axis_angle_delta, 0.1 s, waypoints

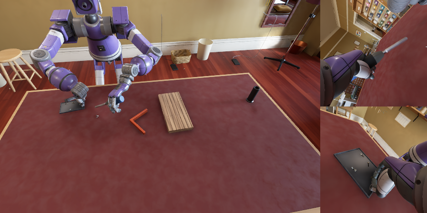R 480 -127 -3, 0 -1 -100, -88 -47 0, 0, tips 18 41 105, 19 54 106, 6 43 69, -10 41 61. L 694 136 143, 52 2 -85, -57 75 -33, 0, tips 19 -65 114, 21 -72 125, 5 -44 121, -12 -63 120. Base. Camera 1299 254 789, -67 12 -73, 16 99 2

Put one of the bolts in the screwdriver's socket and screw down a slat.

right position: 0.0 0.0 -0.1; rotation: 0.68 -0.73 -0.07 0.8; gripper: 0.0; thumb: 0.0 0.3 -0.1; index: 0.0 -0.3 -0.1; middle: 0.0 0.1 -0.4; ring: 0.0 0.1 -0.3
left position: -0.1 0.0 0.1; rotation: 0.39 -0.01 0.92 0.2; thumb: 0.1 -1.5 -1.0; index: 0.0 0.5 -0.1; middle: 0.0 0.3 -0.1; ring: 0.0 0.0 0.0
base: 0.0 0.0 0.0
